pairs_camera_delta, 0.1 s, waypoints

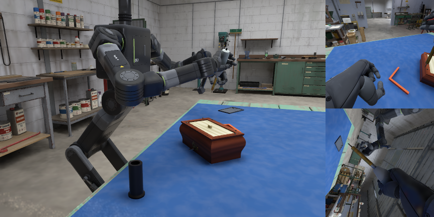R 309 -187 1074, 95 3 31, -25 -51 83, 0, tips 18 65 116, 21 78 126, 5 43 122, -12 59 120, -28 66 109. L 298 -124 1332, -19 93 -32, -93 -7 35, 1, tips 18 -35 106, 18 -59 108, 7 -43 74, -10 -41 66, -21 -39 60. Base. Camera 401, -1 -97 -24

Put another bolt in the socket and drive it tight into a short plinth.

R: position x=+0 y=-1 z=+0 rotation rx=-0.2 ry=-0.1 rz=+0.4 thumb thumb_x=+2 thumb_y=+20 thumb_z=-13 index index_x=+0 index_y=-5 index_z=+0 middle middle_x=+1 middle_y=-8 middle_z=-4 ring ring_x=+0 ring_y=+0 ring_z=+0 little little_x=+0 little_y=-1 little_z=+0 | L: position x=+0 y=+0 z=+0 rotation rx=+0.0 ry=+0.0 rz=-0.1 grip=-1 thumb thumb_x=+0 thumb_y=-1 thumb_z=+0 index index_x=+0 index_y=+0 index_z=+0 middle middle_x=+0 middle_y=+0 middle_z=-1 ring ring_x=+0 ring_y=+0 ring_z=-1 little little_x=+0 little_y=+0 little_z=+0 | base forward=-10 left=-53 turn_left=+0.2
